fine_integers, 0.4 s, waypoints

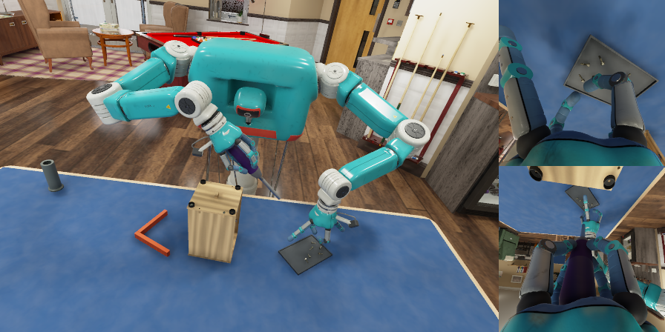R 436 28 301, 4 69 -72, -76 49 43, 25, tips 0 -19 123, 19 0 123, 0 19 122, -19 0 123. L 402 273 39, 0 0 -100, 92 38 0, 11, tips 0 12 111, 96 0 109, 0 -12 111, -97 0 108. Base. Camera 1038 39 695, -83 -1 -55, -9 99 11
43566,2810,30079,-10878,24008,9347,2500,0,-1944,12266,1857,0,12304,0,1897,12212,-1911,0,12326,40196,27341,3867,-17457,-26119,-29,1146,0,1244,11117,9599,0,10882,0,-1242,11131,-9659,0,10825,0,0,0

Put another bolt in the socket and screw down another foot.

43560,2792,30148,-10877,24004,9349,1010,0,-32,11255,-1035,0,10502,-100,-803,10612,1185,0,10327,40091,27294,148,-17567,-26036,-20,1150,0,1257,11121,9625,0,10863,0,-1253,11127,-9667,0,10846,0,3,-4
